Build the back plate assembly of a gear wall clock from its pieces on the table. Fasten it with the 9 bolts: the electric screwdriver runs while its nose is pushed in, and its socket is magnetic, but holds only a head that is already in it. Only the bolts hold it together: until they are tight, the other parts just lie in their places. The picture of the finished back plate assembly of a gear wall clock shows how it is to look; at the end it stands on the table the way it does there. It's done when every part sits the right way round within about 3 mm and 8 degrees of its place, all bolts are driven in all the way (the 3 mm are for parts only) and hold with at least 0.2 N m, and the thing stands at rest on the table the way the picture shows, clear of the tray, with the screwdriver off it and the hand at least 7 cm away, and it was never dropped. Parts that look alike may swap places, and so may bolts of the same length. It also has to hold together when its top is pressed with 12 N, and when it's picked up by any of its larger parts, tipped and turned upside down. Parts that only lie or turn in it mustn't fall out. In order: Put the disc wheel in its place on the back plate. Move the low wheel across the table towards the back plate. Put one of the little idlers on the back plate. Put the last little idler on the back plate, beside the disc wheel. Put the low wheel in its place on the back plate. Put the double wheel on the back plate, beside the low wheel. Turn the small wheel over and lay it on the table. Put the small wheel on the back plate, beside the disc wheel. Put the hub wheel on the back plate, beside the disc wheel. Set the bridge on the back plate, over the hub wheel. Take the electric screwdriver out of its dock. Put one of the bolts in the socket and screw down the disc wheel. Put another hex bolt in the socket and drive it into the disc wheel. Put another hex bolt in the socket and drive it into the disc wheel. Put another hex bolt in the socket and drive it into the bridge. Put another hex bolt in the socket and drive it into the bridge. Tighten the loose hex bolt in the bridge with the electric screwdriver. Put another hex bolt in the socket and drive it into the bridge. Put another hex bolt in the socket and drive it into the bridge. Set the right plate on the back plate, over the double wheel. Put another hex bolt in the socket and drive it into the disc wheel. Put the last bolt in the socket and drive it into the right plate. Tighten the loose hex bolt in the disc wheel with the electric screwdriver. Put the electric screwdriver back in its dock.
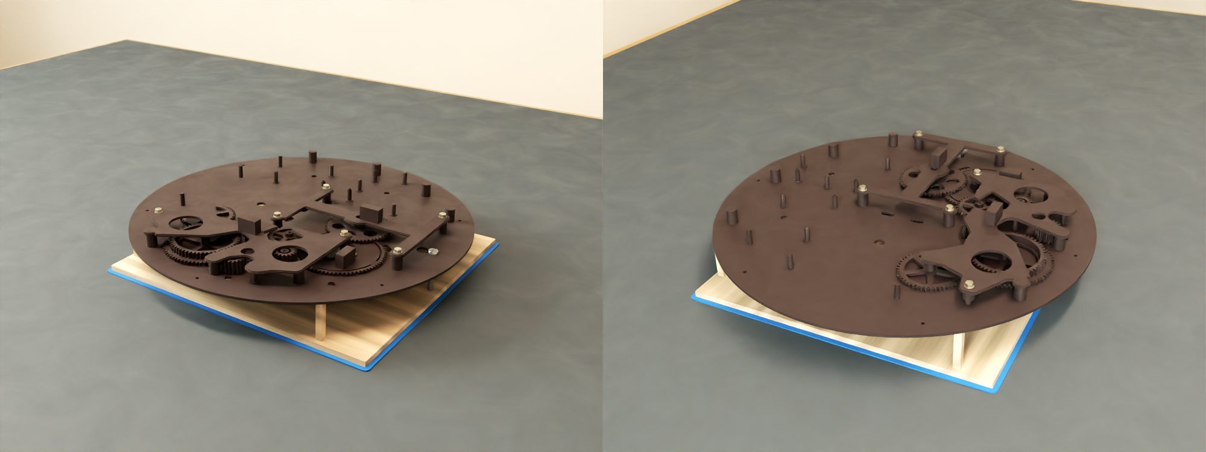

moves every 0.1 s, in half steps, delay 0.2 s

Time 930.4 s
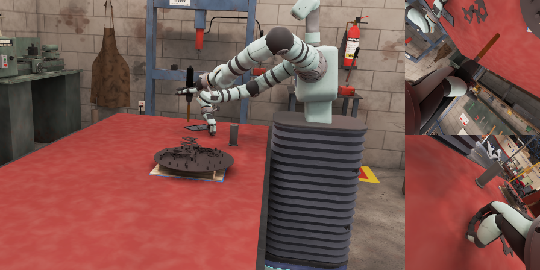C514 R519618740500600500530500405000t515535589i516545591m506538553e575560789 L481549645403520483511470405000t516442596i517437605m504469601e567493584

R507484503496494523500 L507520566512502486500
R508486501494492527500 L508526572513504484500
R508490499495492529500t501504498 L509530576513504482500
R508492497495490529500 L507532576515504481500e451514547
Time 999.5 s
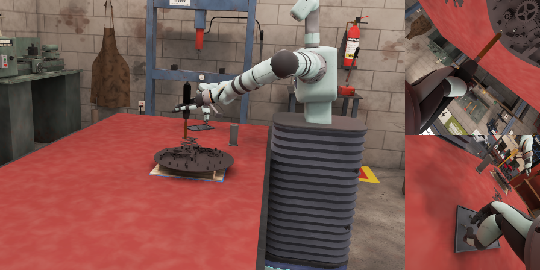C514 R512614786500600500506500400002t514528590i515551592m505536562e577552803 L480564620415518451544472414000t514442596i518438605m504469600e573512577

L501528484
L501526496
L502516502
hold
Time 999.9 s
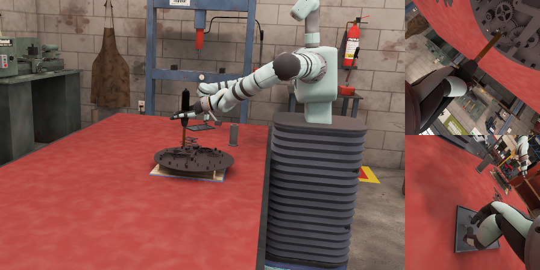C514 R512614786500600500506500400002t514528590i515551592m505536562e577552803 L480571615415518450544472415000t514442596i518438605m504469600e573515576

Lt504478481
hold
Lm500505498
L502496502
hold
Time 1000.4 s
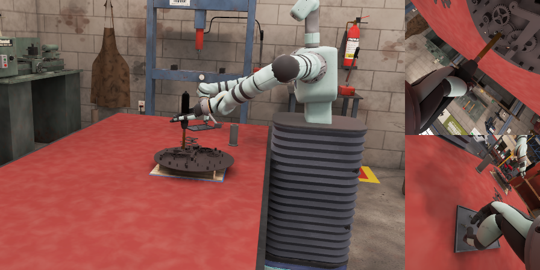C514 R512614786500600500506500400002t514528590i515551592m505536562e577552803 L480572615415518450544472415000t515442596i518438605m504469601e573516576

Lm501506496
hold
hold
hold
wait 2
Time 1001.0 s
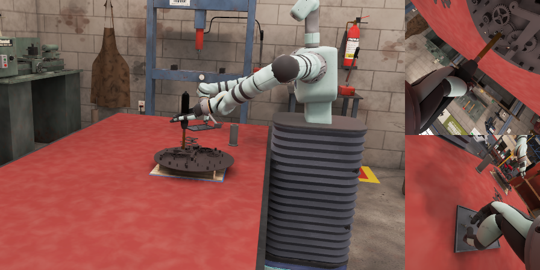C514 R512614786500600500506500400002t514528590i515551592m505536562e577552803 L480572615415518450544472415000t515442596i518438605m504468601e573516576

hold
hold
hold
hold
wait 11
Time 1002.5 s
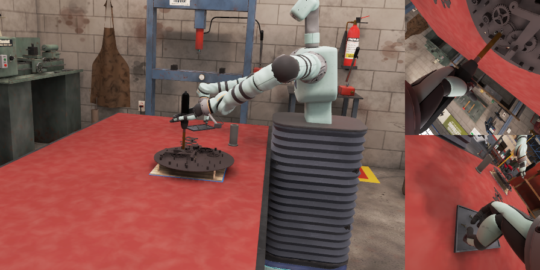C514 R512614786500600500506500400002t514528590i515551592m505536562e577552803 L480572615415518450544472415000t515442596i518438605m504468601e573516576

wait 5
Lm501506496
hold
hold
hold
Lm501505497
hold
hold
hold
Lt503478481
hold
hold
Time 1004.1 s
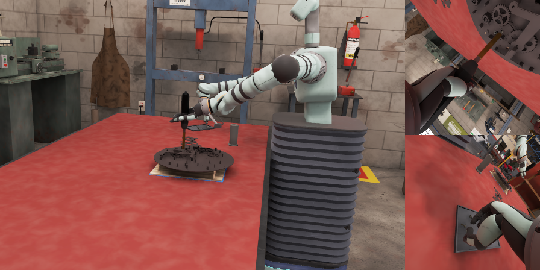C514 R512614786500600500506500400002t514528590i515551592m505536562e577552803 L480572615415518450544472415000t514442596i518438605m504469600e573516576

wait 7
L501498504
L499502506
L499502506
L499500506
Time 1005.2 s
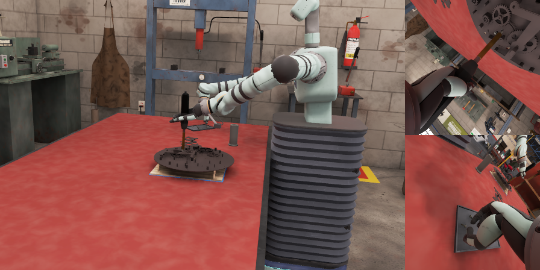C514 R512614786500600500506500400002t514528590i515551592m505536562e577552803 L479573616415518450544472415000t514442596i518438605m504469600e572517577

L501498504
L500498502
L502498502
L502498502
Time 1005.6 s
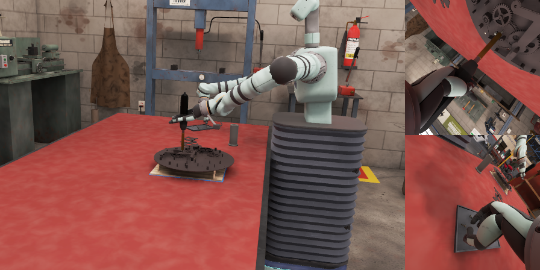C514 R512614786500600500506500400002t514528590i515551592m505536562e577552803 L479574616415518450544472415000t514442596i518438605m504469600e572518577

L502498502
L502500500
L502500500
L502500502t504478481
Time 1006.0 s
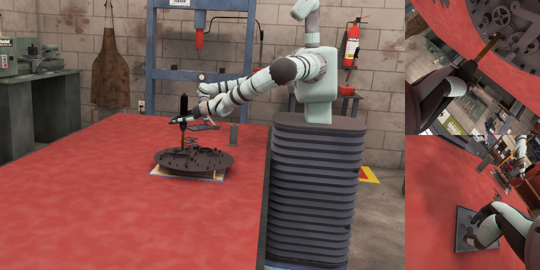C514 R512614786500600500506500400002t514528590i515551592m505536562e577552803 L479574616415518450544472415000t514442596i518438605m504469600e571518577

hold
Lm500505498
L502500500500500502500
hold
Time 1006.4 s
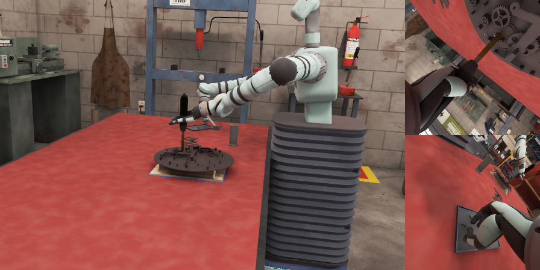C514 R512614786500600500506500400002t514528590i515551592m505536562e577552803 L479575617415518450544472415000t515442596i518438605m504469601e571518577

Lm501506496
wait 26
Lm501506496
hold
hold
L502502500
L502506500m501505497
L504506501
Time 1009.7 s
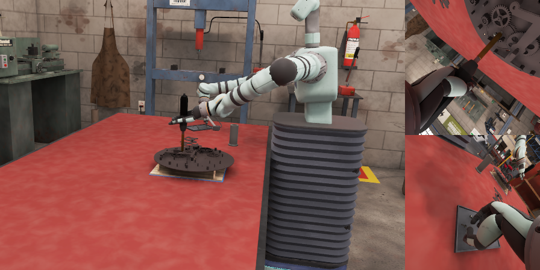C514 R512614786500600500506500400002t514528590i515551592m505536562e577552803 L479575616415518450544473415000t515442596i518438605m504469600e571519577

L504506501
hold
L500502500
L498502500
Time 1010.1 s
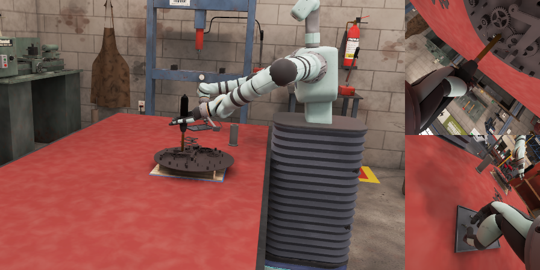C514 R512614786500600500506500400002t514528590i515551592m505536562e577552803 L479576616415518450544473415000t514442596i518438605m504469600e571519577

L498504500
hold
L502502498
hold
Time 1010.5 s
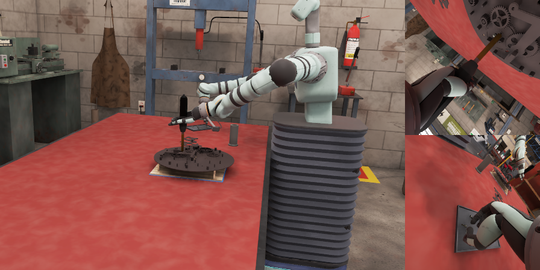C514 R512614786500600500506500400002t514528590i515551592m505536562e577552803 L478576616415518450544473415000t514442596i518438605m504469600e571519578

L504502497
L506504497
L506502499
L506502501
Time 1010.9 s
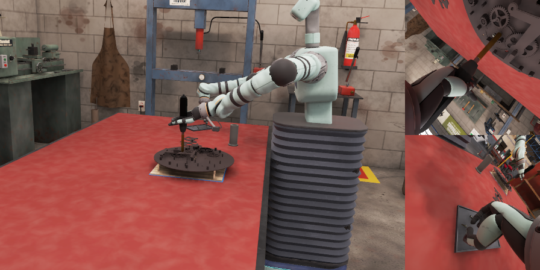C514 R512614786500600500506500400002t514528590i515551592m505536562e577552803 L478576616415519450544473414000t514442596i518438605m504469600e571519577

L507502503
L505502503
L501502504
L501504504
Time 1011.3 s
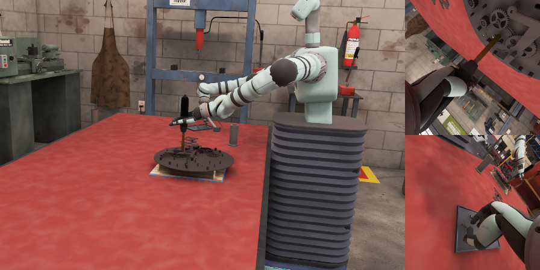C514 R512614786500600500506500400002t514528590i515551592m505536562e577552803 L479576616415518450544473415000t514442596i517438605m504469600e572519577

L501504504
L499502504
L498502502
L498502498
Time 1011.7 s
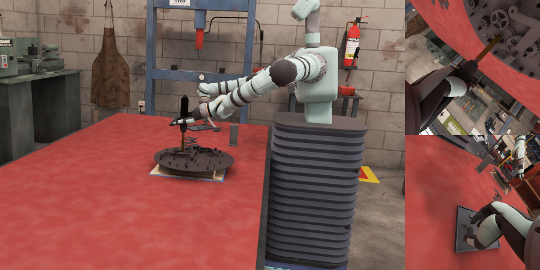C514 R512613786500600500506500400002t514528590i515551592m505536562e577552803 L479576617415518450544473415000t514442596i517438605m504469600e571520578

L500504498
hold
L506502499
Lm501505498
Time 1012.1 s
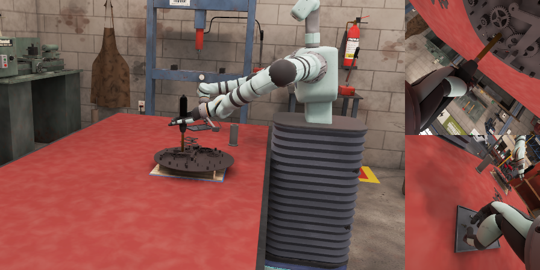C514 R512613786500600500506500400002t514528590i515551592m505536562e577552803 L478576617415518450544472415000t514442596i518438605m504469600e571520578

hold
L502502500
Lm501506496
Le540588487
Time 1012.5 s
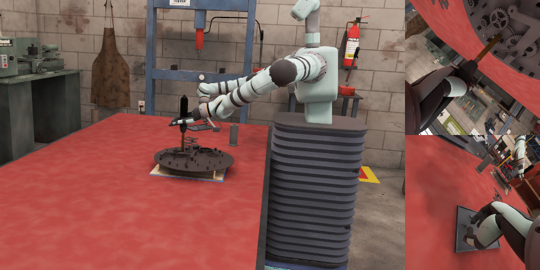C514 R512614786500600500506500400002t514528590i515551592m505536562e577552803 L479576617415518450544473415000t514442596i518438605m504468602e571520577

hold
L506504489
R504498499500498500500
R506508501500490500500
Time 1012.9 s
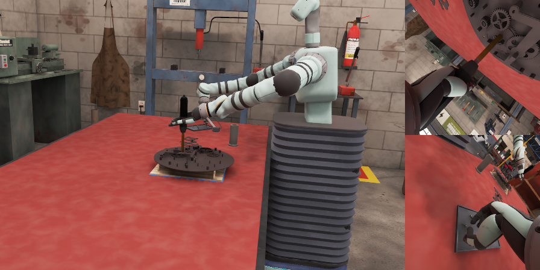C514 R512613786500600500506500400002t514528590i515551592m505536562e577552803 L479576616415519450544472415000t514442596i518438605m504469601e576530576

R509514503500482500500 L500502500
R508514501
R504512497500496500500 L502504500
hold
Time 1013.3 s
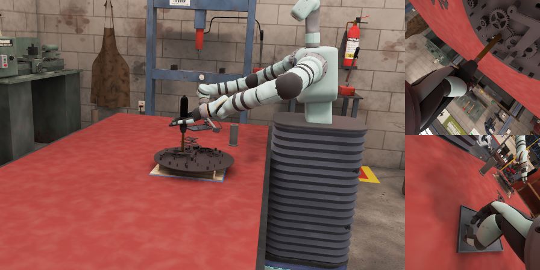C514 R513616786500600500515500401002t514528590i515551592m505536562e576552800 L479576616415518450544473415000t514442596i517438605m504469601e576530576

R502500500
hold
Rt500501500i500499500
hold
